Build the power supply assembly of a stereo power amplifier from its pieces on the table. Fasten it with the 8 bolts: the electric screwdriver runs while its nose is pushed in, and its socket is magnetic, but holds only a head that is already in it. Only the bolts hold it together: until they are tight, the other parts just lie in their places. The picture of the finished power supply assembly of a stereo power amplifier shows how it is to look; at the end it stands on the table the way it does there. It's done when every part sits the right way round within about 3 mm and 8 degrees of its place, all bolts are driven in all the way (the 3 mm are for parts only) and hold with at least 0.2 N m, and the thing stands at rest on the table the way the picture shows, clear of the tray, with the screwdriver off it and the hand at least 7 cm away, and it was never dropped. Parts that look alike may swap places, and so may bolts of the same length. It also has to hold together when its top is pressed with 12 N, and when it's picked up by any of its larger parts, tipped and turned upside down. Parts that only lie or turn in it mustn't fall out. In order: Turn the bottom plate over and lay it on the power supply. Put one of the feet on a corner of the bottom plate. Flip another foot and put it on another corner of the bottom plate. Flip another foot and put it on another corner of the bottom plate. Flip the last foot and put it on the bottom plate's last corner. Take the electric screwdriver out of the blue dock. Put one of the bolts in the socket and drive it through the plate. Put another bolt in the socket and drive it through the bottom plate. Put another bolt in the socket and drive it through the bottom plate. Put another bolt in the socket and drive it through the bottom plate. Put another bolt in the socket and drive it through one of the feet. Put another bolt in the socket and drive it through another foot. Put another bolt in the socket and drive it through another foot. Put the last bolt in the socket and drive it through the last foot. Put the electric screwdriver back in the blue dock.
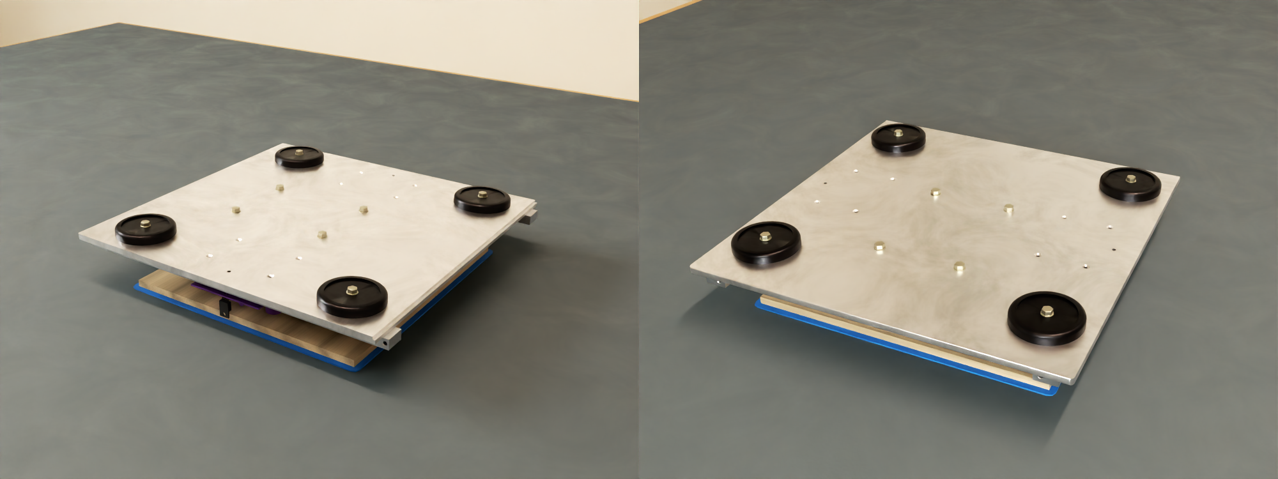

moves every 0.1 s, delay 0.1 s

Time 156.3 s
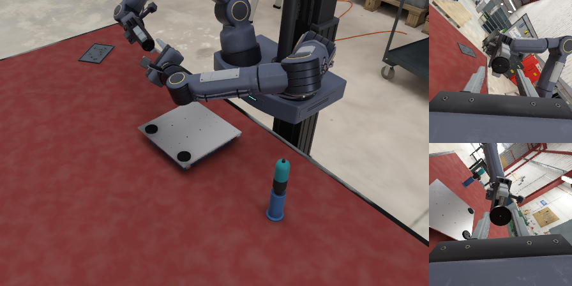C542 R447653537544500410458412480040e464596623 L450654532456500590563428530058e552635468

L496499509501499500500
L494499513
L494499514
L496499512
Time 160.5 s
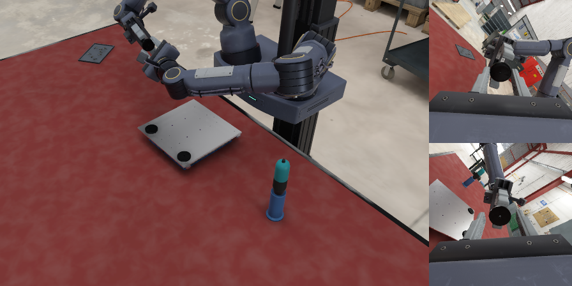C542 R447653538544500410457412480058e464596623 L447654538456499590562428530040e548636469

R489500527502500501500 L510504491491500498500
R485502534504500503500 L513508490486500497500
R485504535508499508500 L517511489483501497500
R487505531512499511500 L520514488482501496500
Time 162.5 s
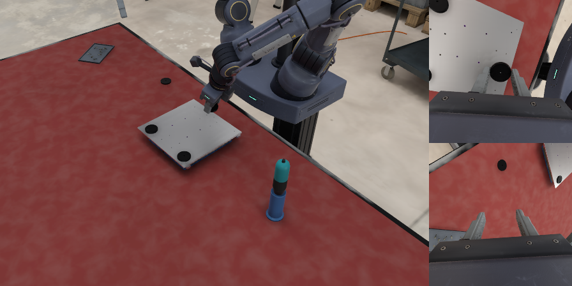C542 R415664610519590461519458411058e479587635 L497690506483593534559482579040e574595492

R492502522516496509500 L521519488484504493500
R493502518516496509500 L518518489485504493500
R495501514514496508500 L514515491486504493500
R496500509512497507500 L510512494488504495500
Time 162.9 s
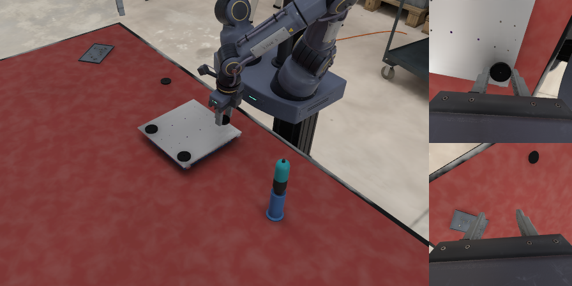C542 R410665620508599485529483406058e481586635 L506699500495599511563495578040e571593496

R498499505509498505500 L507512497493502497500
R500499503506498503500 L505512499
L503508500
hold
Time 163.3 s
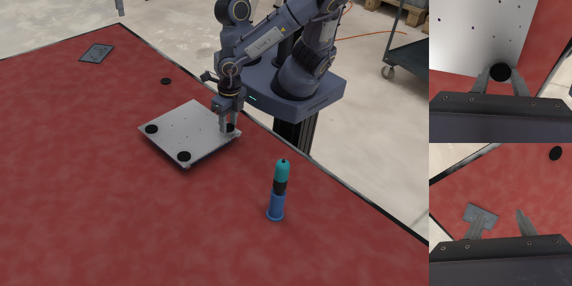C542 R409665622501600499533499406058e484585635 L509704498500600500565500576040e567593496

R501500500
hold
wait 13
L501500501
L502501502
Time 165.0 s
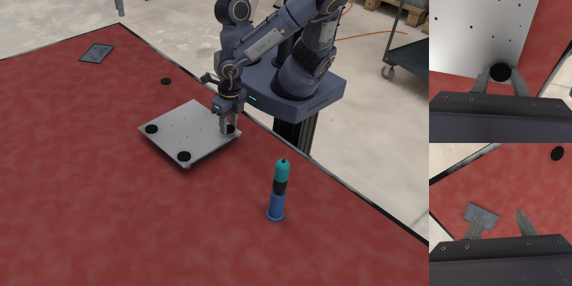C542 R409665622500600500534499406058e483585635 L509705498500600500565500576040e567593496

L502502502
L501502501
L500502501
hold
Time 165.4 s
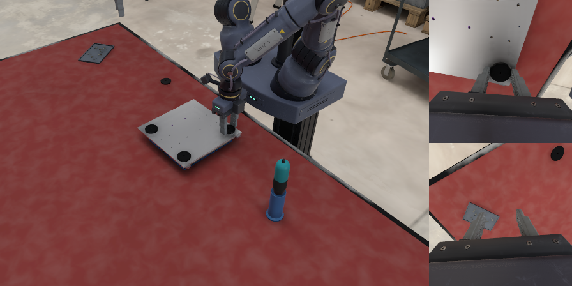C542 R409665622500600500534499406058e483585635 L509706499500600500565500576040e566593496

L501501500
hold
hold
hold
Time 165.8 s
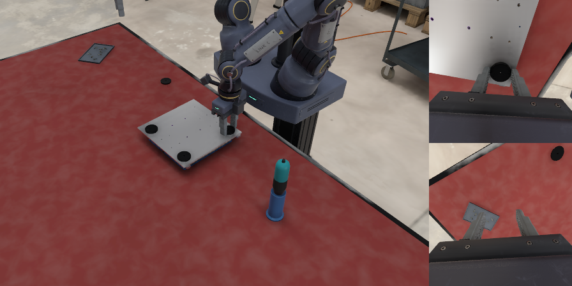C542 R409665622500600500534499406058e483585635 L509707499500600500565500576040e566594495

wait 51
R502500500500498500500 L501500500500500500515
R504501499500496500500 L501500500500500500514
R510505493500493500500 L501497500
R520511483500489500500 L501494501
R528517475500487500500 L501490500
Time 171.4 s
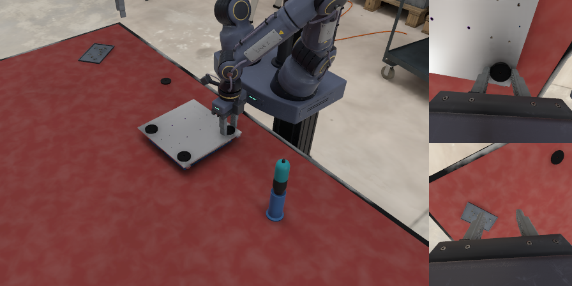C542 R411667621501600500539499408058e484585635 L509706499500600500565500576040e566593495

R532521471500488500500 L501486500
R533524471500490500500 L501481500500499500500
R532526473500491500500 L502477500500498500500
R531527474500491500500 L503473500500497500500
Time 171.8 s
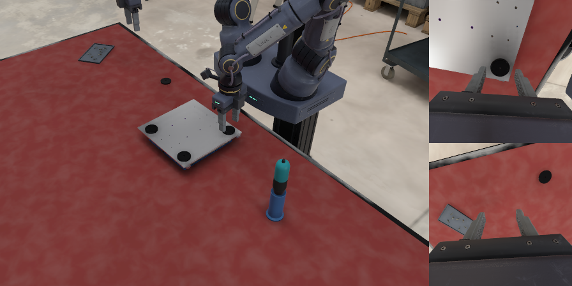C542 R424676609501600500555500416058e489584637 L510700499501600500565500576054e569591498

R531528473500491500500 L504470500500497500500
R529527475500492500500 L506469500500497500500
R529529475500492500500 L507469500500497500500
R528532475499491500500 L507470501500497500500
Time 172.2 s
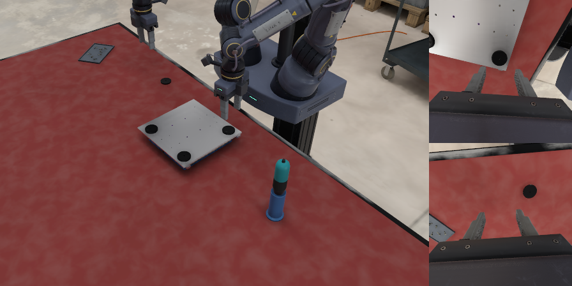C542 R437688598501600501565500424058e488584635 L511688499500600500561500579054e577587504

R527534475499490500500 L506473500500497500500
R524534479500490500500e485505472 L505476500500497500500
R518531484500491500500 L505481500500497500500
R512525490499492500500 L504486499
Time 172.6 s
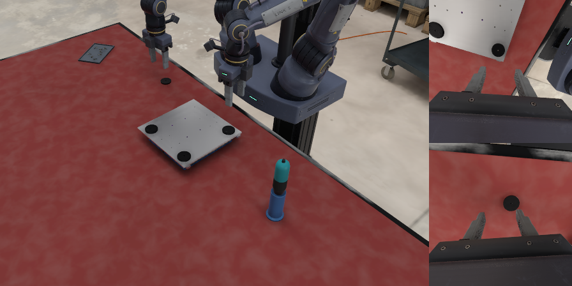C542 R448703587500600501576500435058e482585625 L513676499500600500558500582054e584585509

R507518495499494500500 L503491499500498500500
R504511498500496500500 L502495500
L501498501500499500500
hold
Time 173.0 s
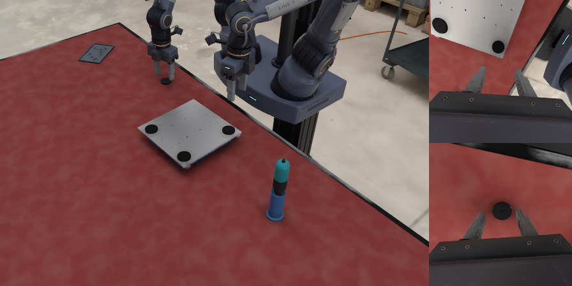C542 R451712584501600501581500442058e477588618 L514672498500600500555500583054e587585512

R500499501
hold
hold
L501499500
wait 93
R501501500
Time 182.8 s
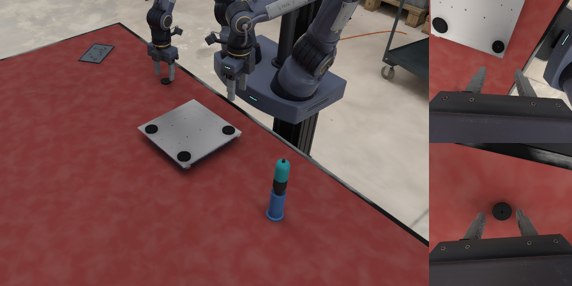C542 R451712584500600501582500442058e477588618 L514672498500600500555500584054e587585511

R501505499
R502509498
R501510499
R501509500
